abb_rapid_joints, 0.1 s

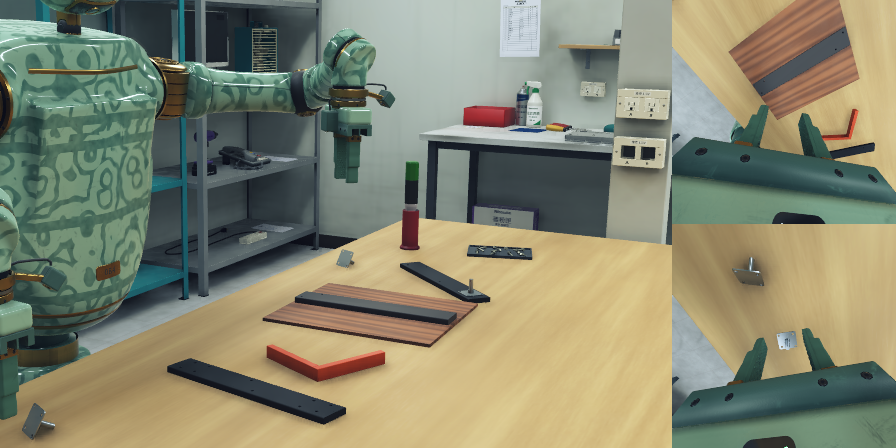R joints 55 92 -67 119 104 -83 -30, 353 -448 78, 0 0 -100, 99 -12 0, 50. L joints 91 64 -65 116 144 -135 -30, 437 312 254, -1 -1 -100, 74 -67 0, 44. Torso joints 276. Base. Camera 1165 -1198 502, -43 88 -20, 89 45 2
T_ROB_R: MoveAbsJ [55.2,91.5,-67.3,118.7,103.7,-82.9,-29.8], vmax, fine, tool0;
T_ROB_R: g_MoveTo 50.3;
T_ROB_L: MoveAbsJ [90.5,64.1,-65.3,116.1,144.3,-135.4,-29.8], vmax, fine, tool0;
T_ROB_L: g_MoveTo 43.7;
Set_torso [276.3];
Set_base [0.0,0.0,0.0];

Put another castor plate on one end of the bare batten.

T_ROB_R: MoveAbsJ [54.1,92.3,-68.3,117.7,102.3,-80.2,-29.8], vmax, fine, tool0;
T_ROB_L: MoveAbsJ [90.5,64.1,-65.2,116.3,144.1,-135.3,-29.8], vmax, fine, tool0;
Set_base [0.0,-0.1,0.0];
